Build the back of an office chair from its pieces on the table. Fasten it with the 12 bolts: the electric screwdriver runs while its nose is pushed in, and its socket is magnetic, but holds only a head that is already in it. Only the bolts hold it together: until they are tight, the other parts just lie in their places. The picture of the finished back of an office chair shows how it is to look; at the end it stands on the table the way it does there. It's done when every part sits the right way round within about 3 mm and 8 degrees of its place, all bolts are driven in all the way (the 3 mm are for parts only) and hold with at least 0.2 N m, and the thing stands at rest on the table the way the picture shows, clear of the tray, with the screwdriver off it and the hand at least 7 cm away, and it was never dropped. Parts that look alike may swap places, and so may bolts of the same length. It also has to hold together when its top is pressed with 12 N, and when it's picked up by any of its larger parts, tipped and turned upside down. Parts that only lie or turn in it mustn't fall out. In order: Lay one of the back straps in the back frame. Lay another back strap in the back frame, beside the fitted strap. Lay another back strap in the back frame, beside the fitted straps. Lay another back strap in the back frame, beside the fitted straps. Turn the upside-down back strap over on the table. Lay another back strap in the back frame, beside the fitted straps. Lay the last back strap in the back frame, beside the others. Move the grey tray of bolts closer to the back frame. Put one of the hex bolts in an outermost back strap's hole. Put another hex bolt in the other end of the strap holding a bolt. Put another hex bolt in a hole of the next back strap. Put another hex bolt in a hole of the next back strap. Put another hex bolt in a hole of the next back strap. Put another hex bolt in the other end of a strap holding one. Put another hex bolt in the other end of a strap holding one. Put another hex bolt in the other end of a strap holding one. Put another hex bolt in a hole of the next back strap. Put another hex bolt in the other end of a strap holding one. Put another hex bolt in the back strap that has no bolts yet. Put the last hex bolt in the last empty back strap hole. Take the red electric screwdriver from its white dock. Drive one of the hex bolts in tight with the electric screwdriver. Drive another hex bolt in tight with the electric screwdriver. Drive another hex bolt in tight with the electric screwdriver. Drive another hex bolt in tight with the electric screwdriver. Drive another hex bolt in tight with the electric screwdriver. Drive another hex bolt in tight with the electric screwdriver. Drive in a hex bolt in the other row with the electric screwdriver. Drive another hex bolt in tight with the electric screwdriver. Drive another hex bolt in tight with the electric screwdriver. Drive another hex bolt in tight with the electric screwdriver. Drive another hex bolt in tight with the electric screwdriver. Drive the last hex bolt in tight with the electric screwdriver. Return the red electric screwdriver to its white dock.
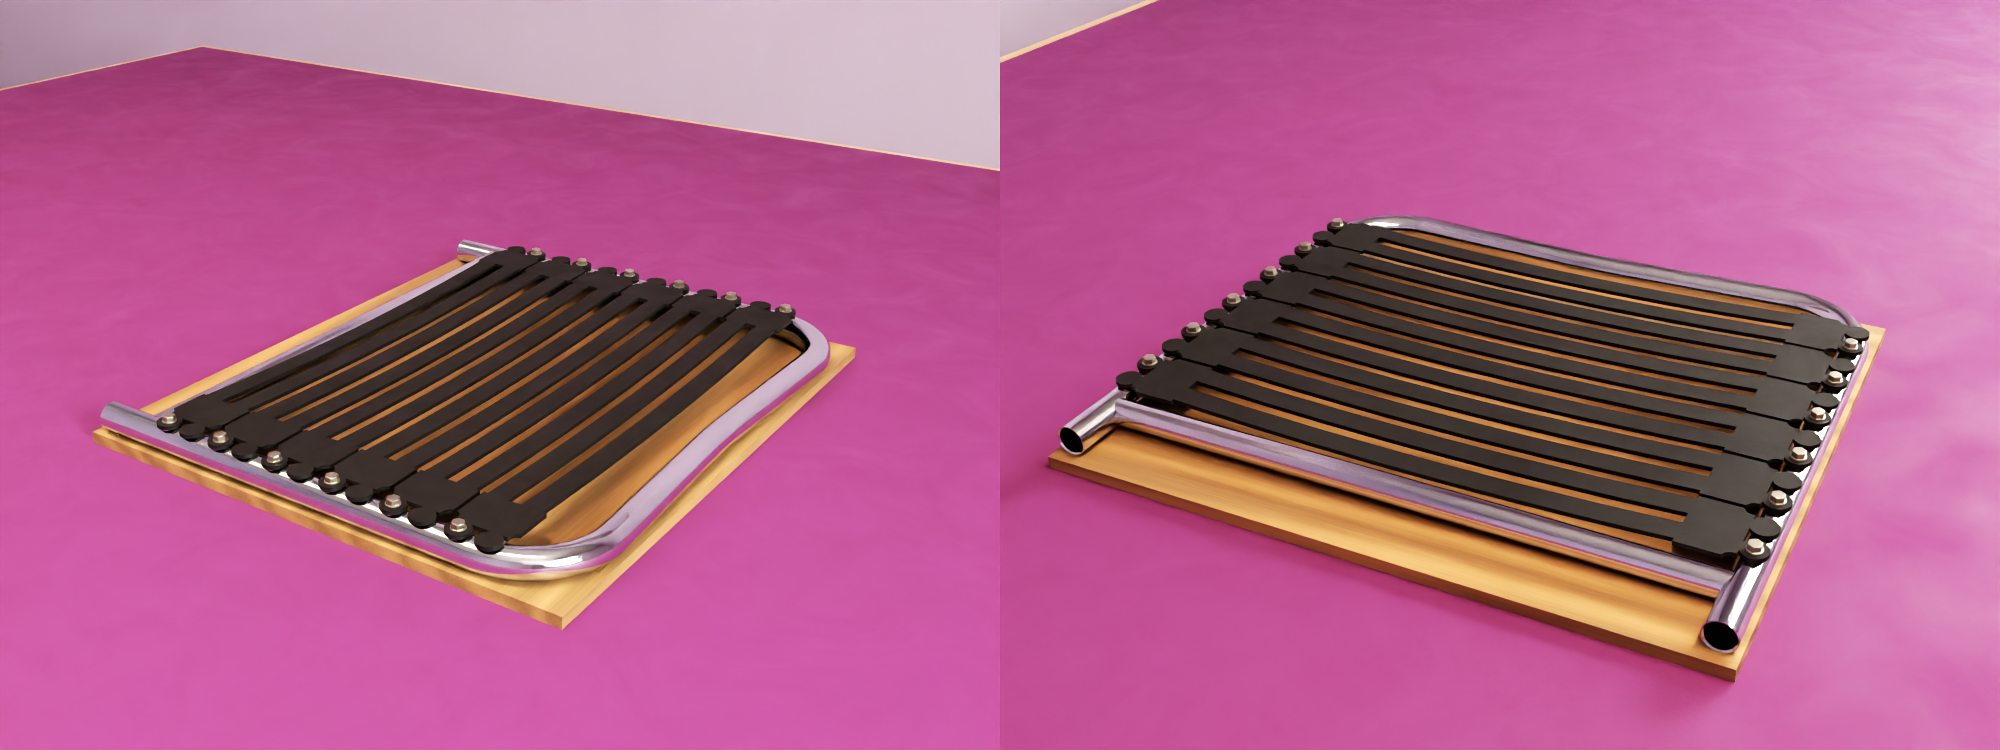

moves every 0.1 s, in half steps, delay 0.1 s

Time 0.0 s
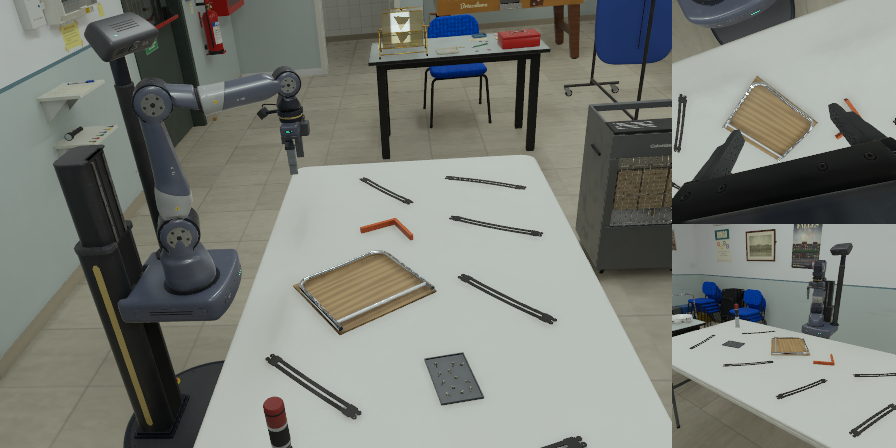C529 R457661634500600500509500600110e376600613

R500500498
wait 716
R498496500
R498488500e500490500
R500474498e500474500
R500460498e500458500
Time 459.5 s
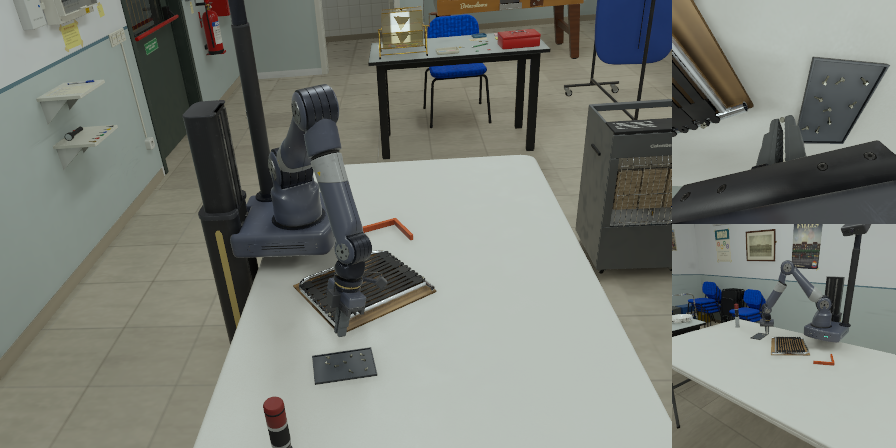C529 R479739544481598490547500412006e476605584

R480496557521500465500
R482496557521500465500
R479496563520498463500
R473496567522498459500
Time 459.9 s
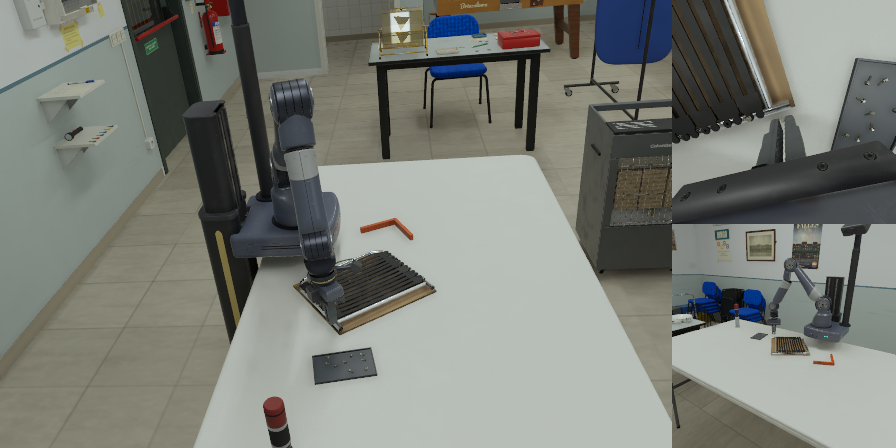C529 R474738557509599505548500412006e463601585

R475498563524498457500
R482502551520498463500
R489506534515498473500
R495508524511498482500
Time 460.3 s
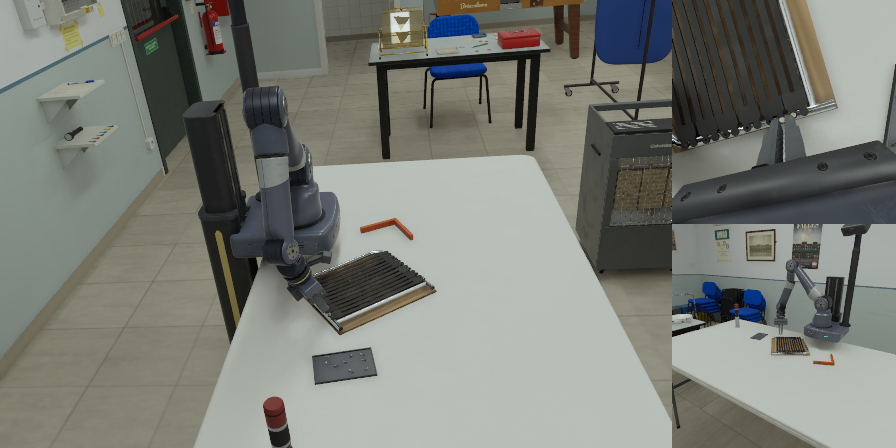C529 R469738570537590521549500413006e448603581

R497506512506500490500
R498504506502500496500
R500500502
hold
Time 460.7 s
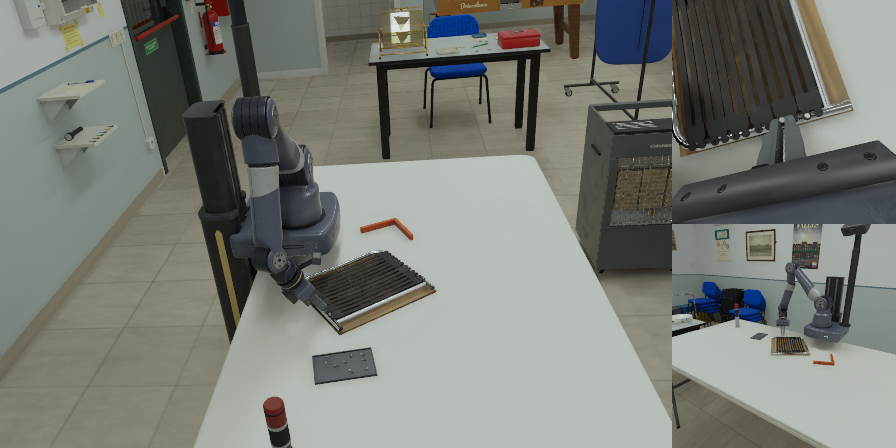C529 R468739573546585525549500413006e443607579

hold
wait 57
R500502502
R498506504
R498506504
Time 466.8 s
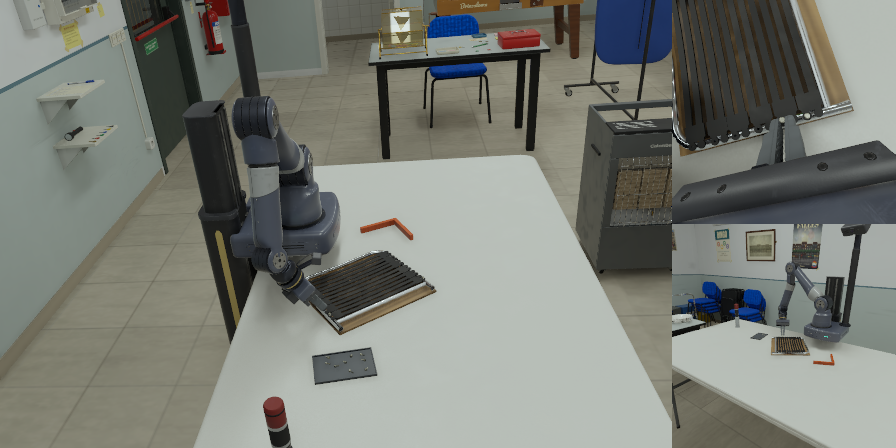C529 R468739573545585526549500413006e443607578

R498504502
R500504502
R500502500
R500502500
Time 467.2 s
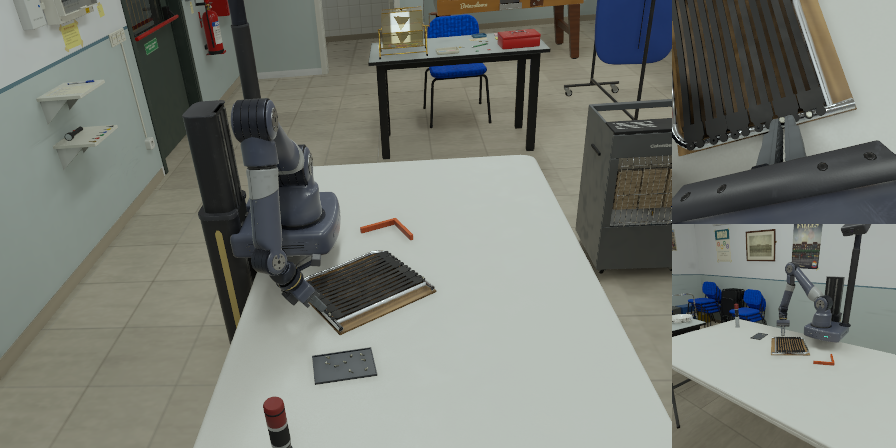C529 R468740574546585526549500413006e443608578

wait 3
R502500502
hold
R500500502
hold
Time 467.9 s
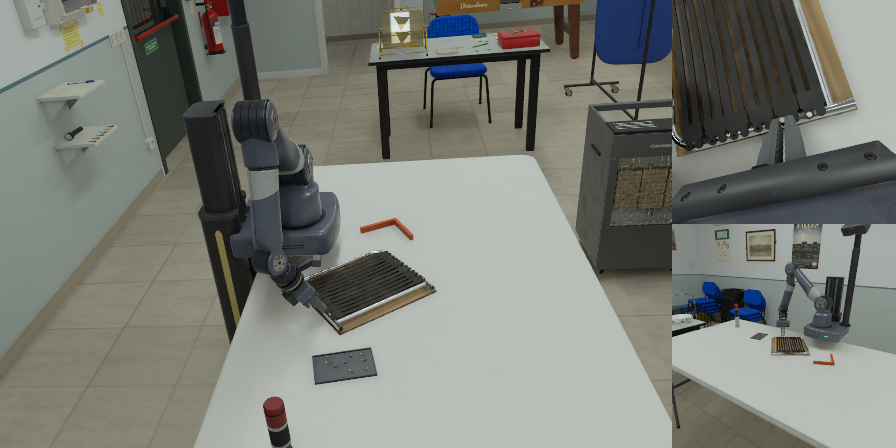C529 R468741574545585526549500413006e443608577

hold
R500500500
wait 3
R502500502
hold
R500502502
hold
R500502504
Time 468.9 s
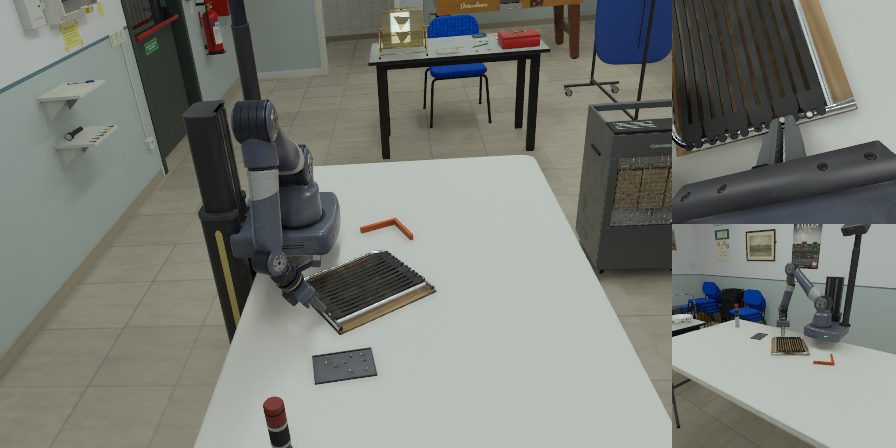C529 R468741574546585526549500413006e443609577

R500500502
R500500500
hold
R500500500
hold
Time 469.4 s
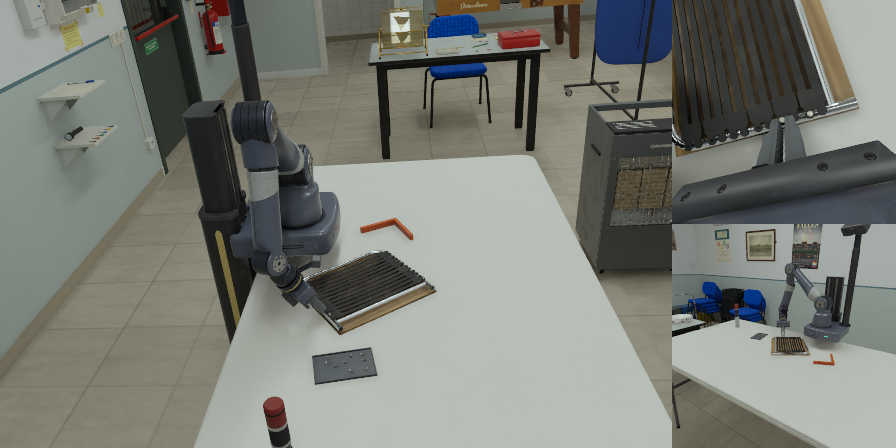C529 R467742574545585526549500413006e443609577

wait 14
R500500502500500500514
R500500502500500500504
hold
R500498500
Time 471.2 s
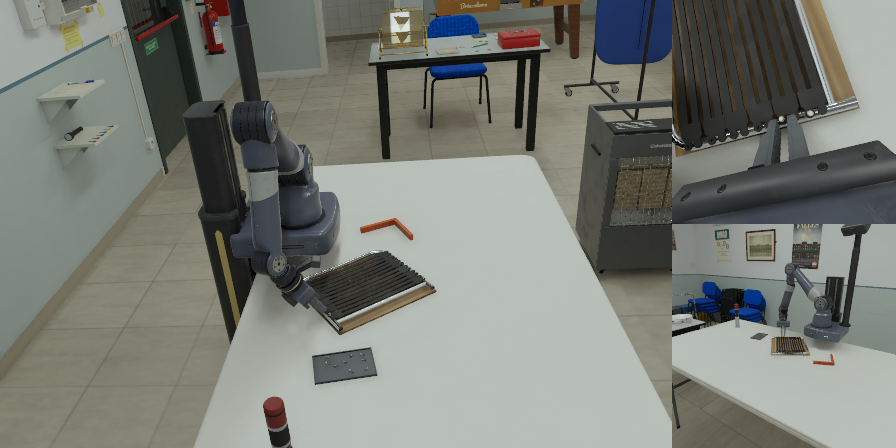C529 R467742574545585526549500413010e443609577

R502494500
R502490500
R502488500
R502488498
